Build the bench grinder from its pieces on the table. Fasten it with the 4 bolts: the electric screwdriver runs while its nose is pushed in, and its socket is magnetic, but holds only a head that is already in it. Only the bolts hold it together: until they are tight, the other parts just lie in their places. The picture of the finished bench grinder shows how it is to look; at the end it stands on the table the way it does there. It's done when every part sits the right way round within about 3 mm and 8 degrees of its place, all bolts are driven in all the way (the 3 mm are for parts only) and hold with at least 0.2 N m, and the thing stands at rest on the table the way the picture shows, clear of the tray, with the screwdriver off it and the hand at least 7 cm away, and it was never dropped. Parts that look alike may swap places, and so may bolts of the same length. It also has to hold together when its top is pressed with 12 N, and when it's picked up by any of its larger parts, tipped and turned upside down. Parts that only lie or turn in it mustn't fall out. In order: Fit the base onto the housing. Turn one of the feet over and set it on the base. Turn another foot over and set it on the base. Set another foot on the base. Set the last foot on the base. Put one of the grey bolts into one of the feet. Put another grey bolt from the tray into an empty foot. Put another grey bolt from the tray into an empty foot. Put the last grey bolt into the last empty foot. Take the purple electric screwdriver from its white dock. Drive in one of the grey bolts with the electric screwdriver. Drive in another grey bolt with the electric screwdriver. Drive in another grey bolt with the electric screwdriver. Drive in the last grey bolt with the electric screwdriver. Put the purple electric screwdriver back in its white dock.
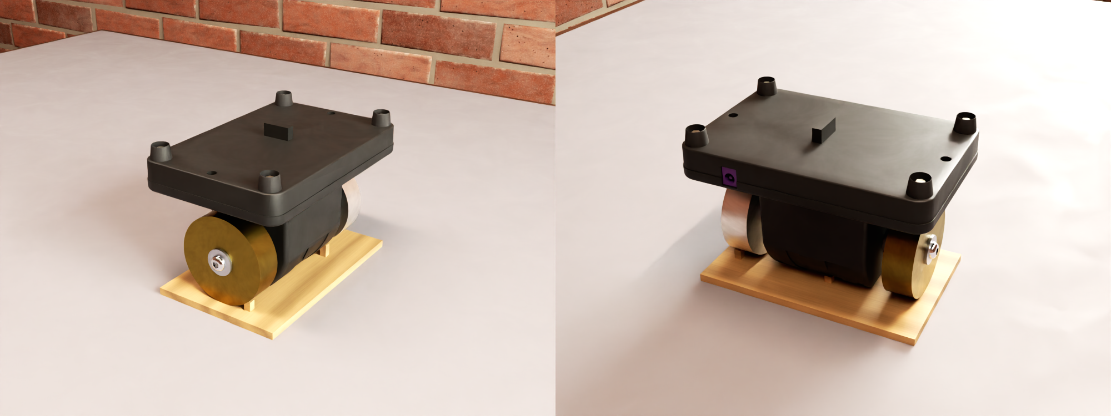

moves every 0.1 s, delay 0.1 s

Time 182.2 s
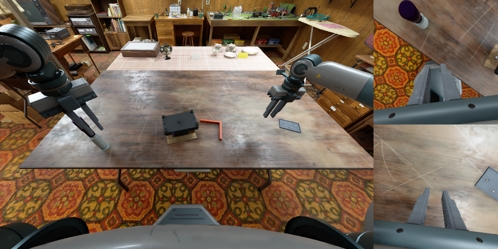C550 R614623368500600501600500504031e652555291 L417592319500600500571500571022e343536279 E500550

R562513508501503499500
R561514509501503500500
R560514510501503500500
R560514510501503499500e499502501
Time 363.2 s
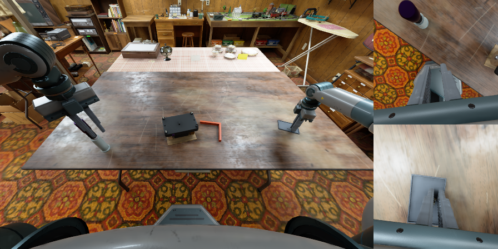C551 R661656364516598493462500408010e651572285 L416599317499600500571500570022e342541277 E500550

R499501499
R498502499
hold
R498502499
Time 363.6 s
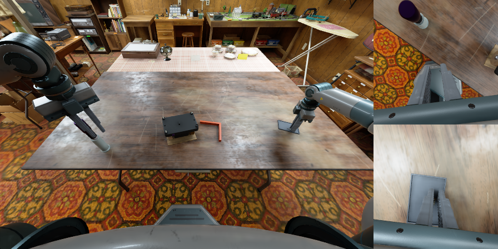C551 R661657364516598493462500408010e650573285 L416599317499600500571500570022e342541277 E500550

R498502499
R500499499
hold
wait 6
R499500499500500500490
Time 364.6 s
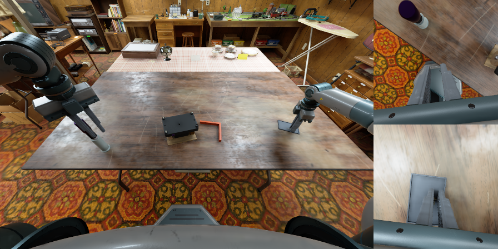C551 R661657364516598493462500408010e650573285 L416599317500600500571500570022e342541277 E500550

hold
hold
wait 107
R500499499 L496499501500498500504
R500496499 L489497505500495500500
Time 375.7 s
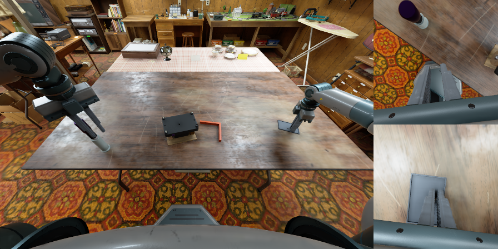C551 R661657364516598493462500408006e650573285 L416599317500600500571500570025e342541277 E500550

R499493499 L478495511500490500511
R497488499500499500500 L466493518500485500500
R491484498499495502500 L457493523500480500510
R485481498499490503500 L452493526500478500500
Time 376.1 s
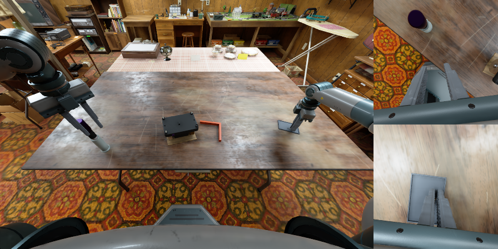C551 R660655364516598493463500407006e651572284 L408597321500600499561501579047e339543271 E500550

R477481497498484506500 L450493526501478500510
R470484497498478507500 L450492526501478501500
R463486496497473509500 L455492523501480501505
R458487496498470510500 L465493518500484501500e499498497
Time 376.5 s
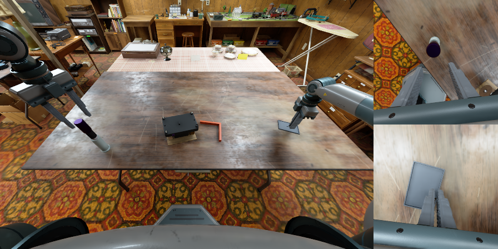C551 R652649363511599494482496402006e652570283 L391595331500600499539500592062e338545267 E500550

R455488495498468511500 L477495512501489501500
R454489493499467512500 L488497506501494501500
R454490492500467512500
R454490492502467512500
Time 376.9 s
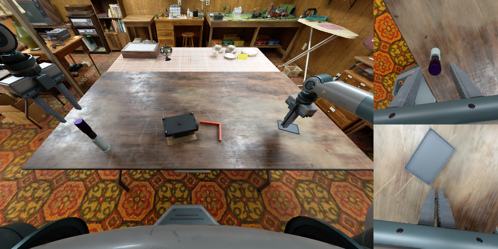C550 R638637360501600494521494402006e654561280 L385586334500600500527500596062e338537265 E500550

R454489492503467512500
R454489493503466511500
R453489494504466511500
R452489495505466511500
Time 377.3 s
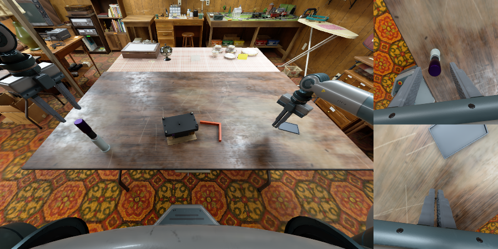C550 R624634358491599495554501416006e654561279 L384586334500600500527500596062e338537265 E500550

R452489494506467511500
R454489494507467511500e498500504
R454489494508468511500
R453489494509468511500
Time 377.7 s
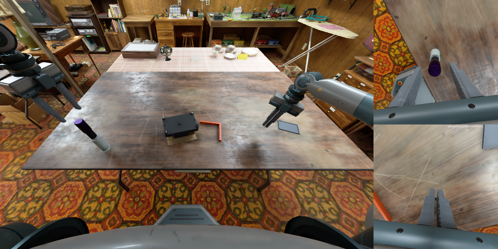C550 R607631356480598496582514445006e654562280 L384586334500600500527500596062e338537265 E500550

R453490493509468511500
R453490493510468511500
R454490493511468511500
R454489492513469511500
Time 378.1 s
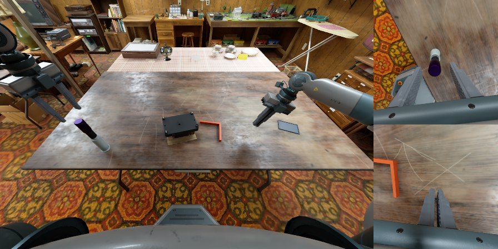C551 R588635356468595497594532487006e652571284 L384594335500600500526500596062e337544266 E500550

R454489492514469511500
R455489493514469510500
R455488495515470510500
R455488495516470510500
